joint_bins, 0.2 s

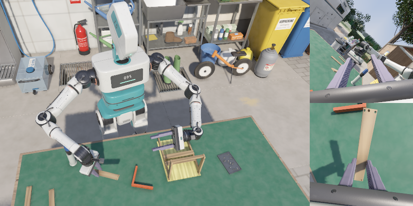R joints 58 59 -65 90 -93 85 -18, 459 -319 112, -7 22 -97, 70 -68 -20, 29. L joints 69 28 -78 59 -11 67 -46, 553 -18 343, -12 -99 5, -59 11 80, 56. Torso joints 405. Base. Camera 1206 -378 1395, -62 34 -71, 44 90 4

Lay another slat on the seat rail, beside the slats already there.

123 131 144 127 162 117 123 1 125 123 132 124 128 128 117 112 128 128 128 128
